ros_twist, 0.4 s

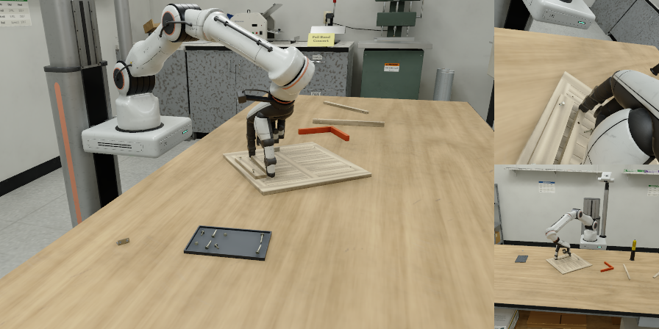R 580 -251 791, -1 1 -100, -57 82 2, 88, tips 22 -8 177, 22 141 178, 9 62 100, -14 58 89, -30 57 81. Base. Camera 857 -1277 1167, -28 90 -34, 96 29 -1

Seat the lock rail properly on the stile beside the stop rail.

twist: {linear: {x: -0.003, y: -0.004, z: 0.003}, angular: {x: 0.01, y: 0.00, z: 0.10}}
gripper: {position: 0.073}
thumb: {thumb_x: 0.000, thumb_y: 0.000, thumb_z: 0.000}
index: {index_x: 0.000, index_y: 0.000, index_z: 0.000}
middle: {middle_x: 0.000, middle_y: 0.000, middle_z: 0.000}
ring: {ring_x: 0.000, ring_y: 0.000, ring_z: 0.000}
little: {little_x: 0.000, little_y: 0.000, little_z: 0.000}
cmd_vel: {linear: {x: 0.000, y: 0.000}, angular: {z: 0.000}}
